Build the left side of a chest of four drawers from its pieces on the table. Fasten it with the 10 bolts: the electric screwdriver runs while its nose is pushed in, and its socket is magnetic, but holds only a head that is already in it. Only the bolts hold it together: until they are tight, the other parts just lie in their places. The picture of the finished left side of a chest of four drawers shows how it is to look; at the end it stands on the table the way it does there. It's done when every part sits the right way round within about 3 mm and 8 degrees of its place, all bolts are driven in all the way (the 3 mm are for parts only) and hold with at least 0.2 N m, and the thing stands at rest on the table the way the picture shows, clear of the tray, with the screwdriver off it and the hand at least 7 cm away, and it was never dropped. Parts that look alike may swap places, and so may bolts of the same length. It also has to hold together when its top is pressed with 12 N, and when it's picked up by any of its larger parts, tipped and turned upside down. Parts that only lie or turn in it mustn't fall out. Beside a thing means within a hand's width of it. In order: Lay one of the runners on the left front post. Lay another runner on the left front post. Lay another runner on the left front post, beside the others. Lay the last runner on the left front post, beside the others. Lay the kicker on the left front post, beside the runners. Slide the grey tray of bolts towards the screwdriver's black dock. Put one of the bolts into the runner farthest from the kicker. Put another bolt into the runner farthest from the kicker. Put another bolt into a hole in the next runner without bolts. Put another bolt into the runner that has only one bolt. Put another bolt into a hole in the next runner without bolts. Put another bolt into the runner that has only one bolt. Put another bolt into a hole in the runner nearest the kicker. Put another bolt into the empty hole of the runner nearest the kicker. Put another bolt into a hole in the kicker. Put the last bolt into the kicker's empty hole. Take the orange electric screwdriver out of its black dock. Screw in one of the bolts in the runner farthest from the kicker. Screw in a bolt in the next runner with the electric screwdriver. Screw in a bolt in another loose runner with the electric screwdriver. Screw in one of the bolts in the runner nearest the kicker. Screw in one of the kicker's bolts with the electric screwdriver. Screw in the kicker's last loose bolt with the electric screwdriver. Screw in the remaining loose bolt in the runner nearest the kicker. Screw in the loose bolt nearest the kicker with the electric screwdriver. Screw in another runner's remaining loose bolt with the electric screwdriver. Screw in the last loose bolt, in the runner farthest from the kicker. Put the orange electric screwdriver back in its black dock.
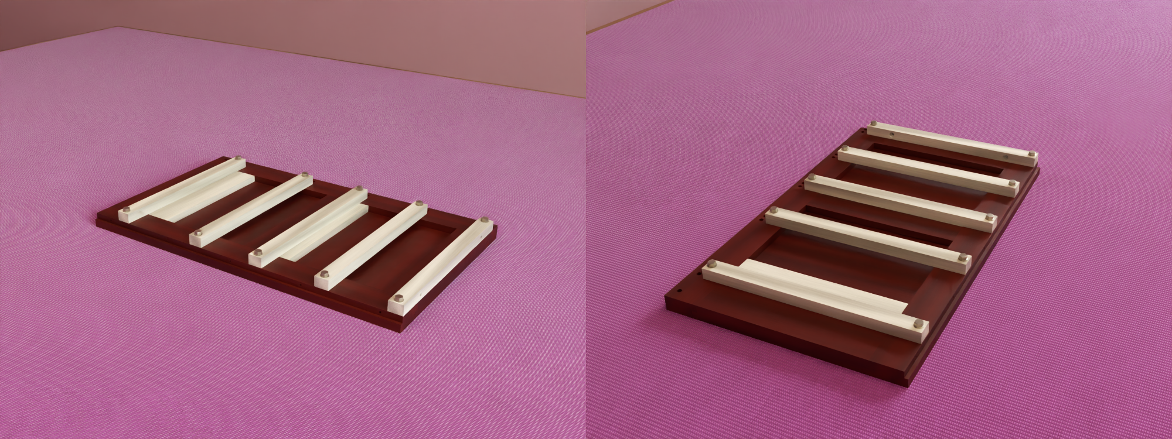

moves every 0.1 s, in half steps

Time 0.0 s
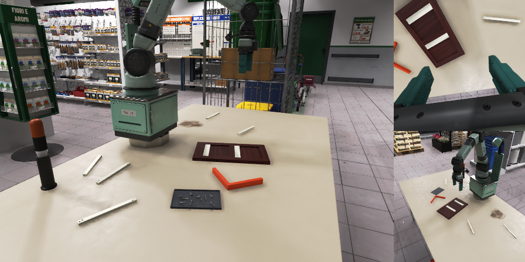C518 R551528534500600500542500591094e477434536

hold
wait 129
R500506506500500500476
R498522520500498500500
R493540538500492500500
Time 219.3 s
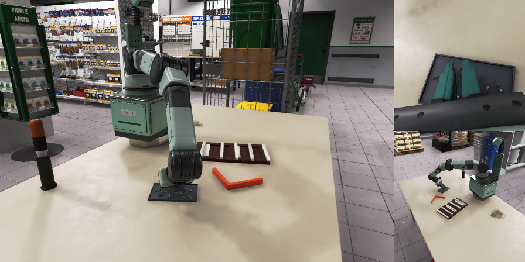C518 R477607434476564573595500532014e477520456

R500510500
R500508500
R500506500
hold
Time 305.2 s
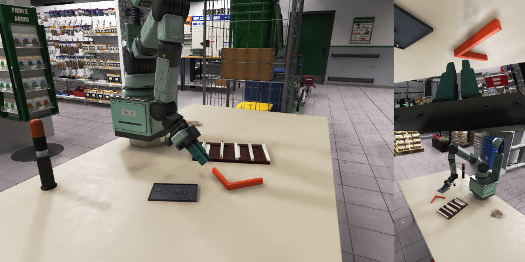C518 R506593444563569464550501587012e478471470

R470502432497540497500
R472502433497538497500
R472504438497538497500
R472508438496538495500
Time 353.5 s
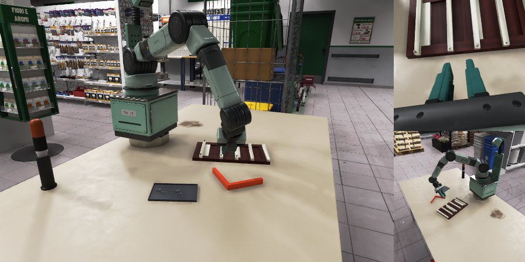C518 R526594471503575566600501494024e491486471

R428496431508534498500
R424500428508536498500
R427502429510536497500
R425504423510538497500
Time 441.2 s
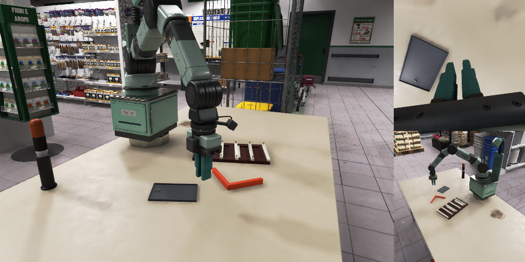C518 R503588411501600500559500419014e472476464

R479506513
R466510519497500505500
R459512522492504513500
R459512522486508521500
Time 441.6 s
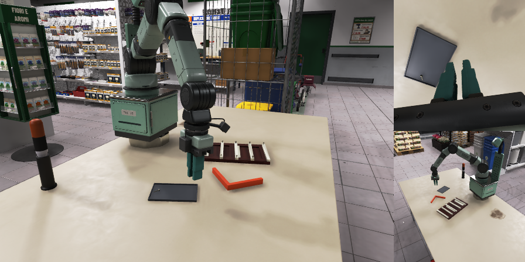C518 R496590415495600496557500418014e473473466

R457510522483510524500
R454510521482510529500
R455508518482510529500
R455508518483510531500
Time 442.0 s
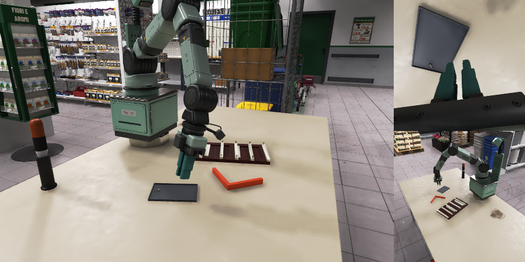C518 R488592418477596486552500415014e485471475

R454510519483510531500e569522545
R454510521483510531500
R456508520483510531500
R459508522485512532500
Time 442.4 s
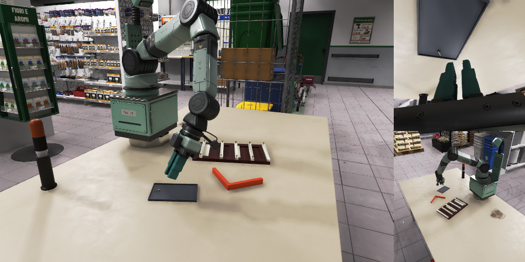C518 R477594423453585476544500410014e500477485

R456510520485512532500
R456510520485510532500
R459512522487510531500
R464518520490508526500
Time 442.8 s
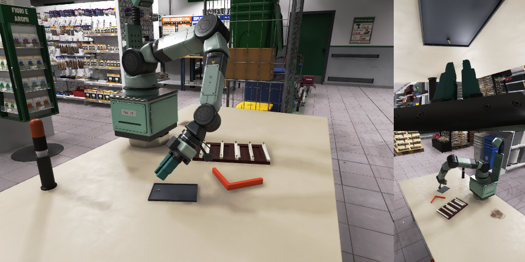C518 R468597428434570473537500407014e512490493

R473526515491506518500
R484524509495502510500
R493514504
hold
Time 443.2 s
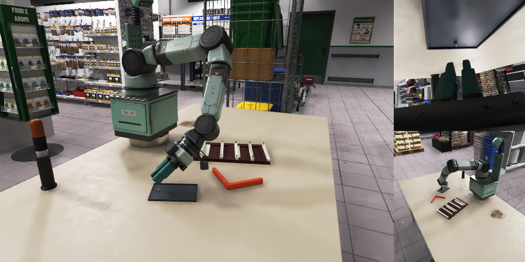C518 R465601429429564472536499407014e517499496

R500500500
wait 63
R500498500
R502484499501500497500
R505466496503500495500
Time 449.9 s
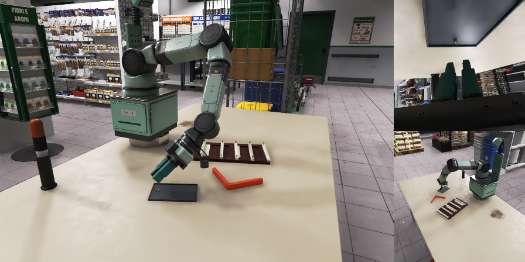C518 R465598429430566473536500407014e516497496

R518462490506496486500
R532468483511492475500e455420472
R543474478515490468500
R547482475514488466500
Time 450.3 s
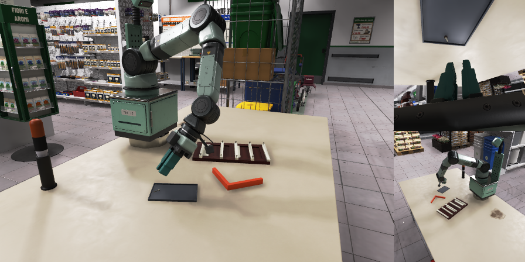C518 R473592425445579475541500409014e508483491

R550488473516488465500
R552492473517488467500
R556492472519490467500
R555494476519490467500
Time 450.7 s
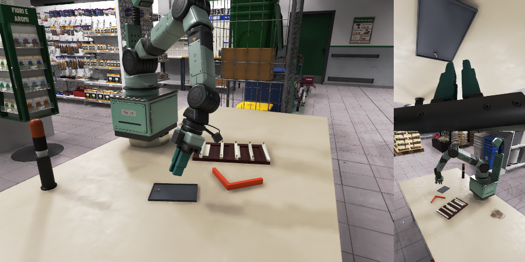C518 R484590420467593482549500413014e494472482

R555494476519488467500
R555498476519488469500
R555498476521490468500
R555498474521490468500
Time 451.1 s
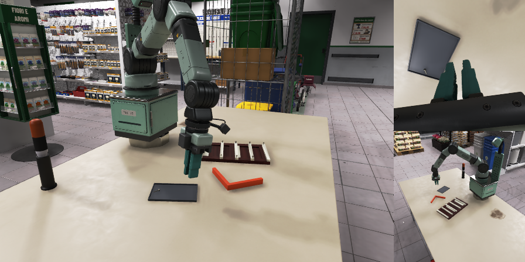C518 R494589415487599492555500417014e479471471

R549496476515492476500
R543498478510494484500
R529498485506496492500
R511500494
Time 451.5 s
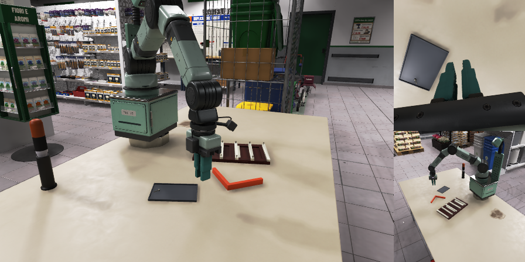C518 R503588411500600500559500419014e473476465

hold
hold
hold
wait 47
R488504508
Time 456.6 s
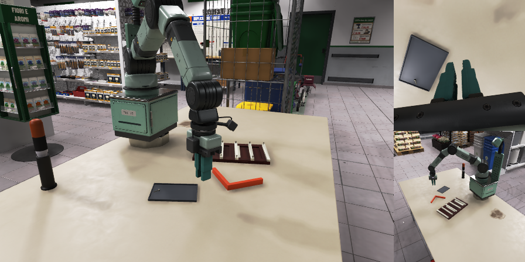C518 R503588411500600500559500419014e473476465

R474508517
R464510520495504506500e494482508
R458510520490506514500
R458508520484508522500
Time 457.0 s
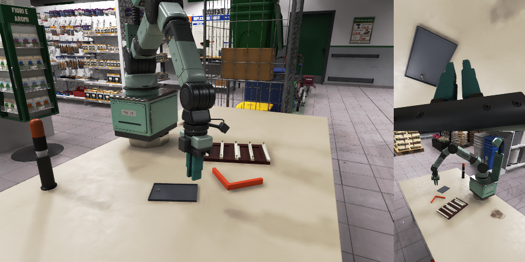C518 R495591415494600495557500418014e473473467

R455508518482510529500
R456510520482510529500
R455510518482510529500
R454510521483510531500
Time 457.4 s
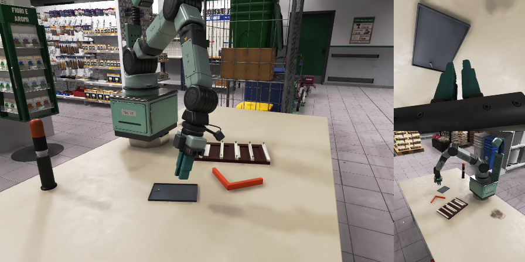C518 R486593419473595484551500414014e487472476

R455508518483510531500
R455508518483510531500
R457508518483510533500
R455510518485510532500
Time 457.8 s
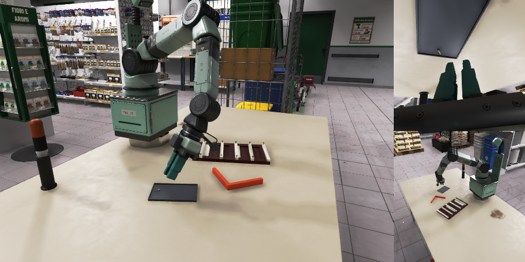C518 R476594423451584476544500410014e502479486

R457510518485510532500
R458512520485510532500e551562536
R460514519485510532500
R467520515490508522500
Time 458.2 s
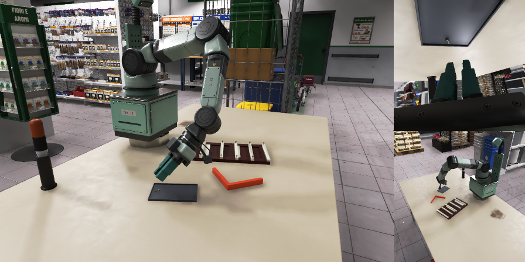C518 R468597427432568472537500407014e513492493

R478528511494504514500
R487520506
R497510503
hold
hold
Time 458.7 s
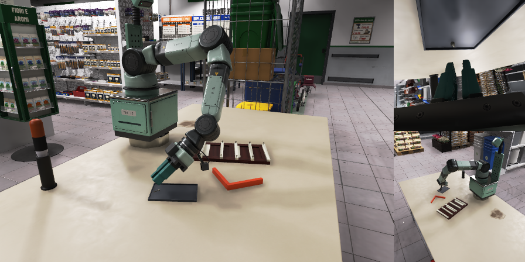C518 R465601428429565472537500407014e516499495

hold
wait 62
R500494500
R504478499501500497500
R511466496504498492500
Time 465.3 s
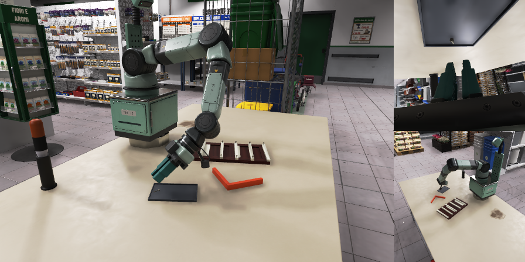C518 R466598428430566472537500407014e516497495

R524464490507494483500
R535470485512490473500
R544478480515490468500
R551482475516490465500
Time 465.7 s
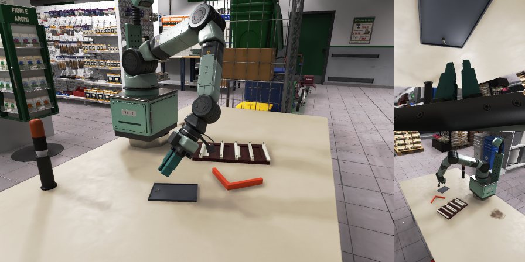C518 R473593425444578474542500409014e507482491

R551486475516490465500
R551490475517488467500
R551494475517488467500
R553496475519490467500
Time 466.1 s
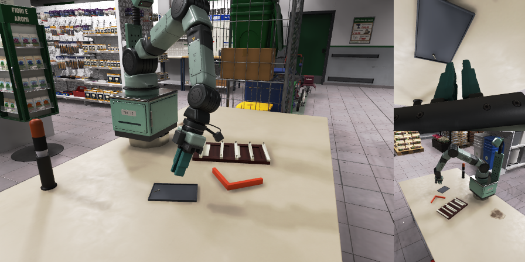C518 R484590420466592481549500413014e493472481

R555496474519490467500
R553498477521490468500
R554496479521488468500
R552496479520490471500
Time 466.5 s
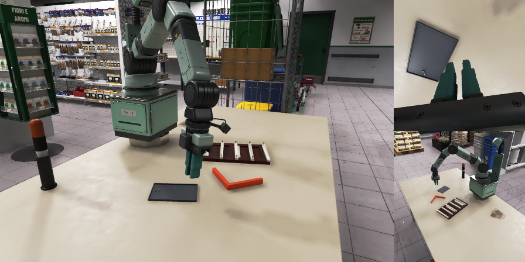C518 R496589414492600494557500418014e478471470

R548496478514492479500
R536496480510496486500
R522496489
hold
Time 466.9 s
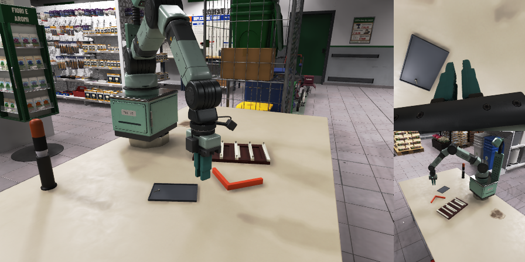C518 R503588411500600500559500419014e473476465

hold
hold
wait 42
R493504504
R479508513
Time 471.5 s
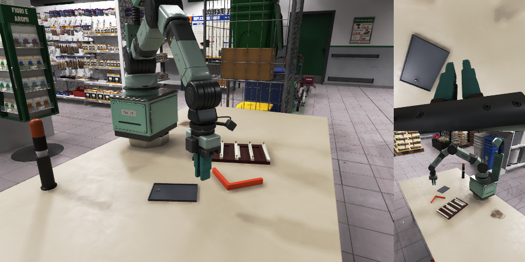C518 R502589412501600500559500419014e473475465

R466510519497502505500e491484505
R461510521492504513500
R458512520485506519500
R458510520483508524500
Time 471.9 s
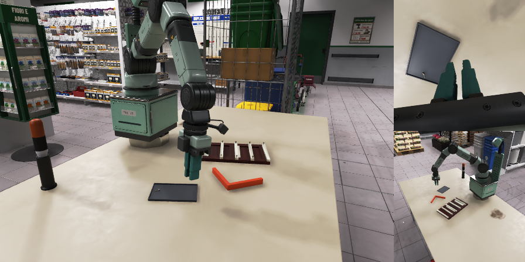C518 R493591416490599493556500417014e475472468

R456510520482510529500
R456508520482512529500
R454508521482512529500
R454508521483510531500
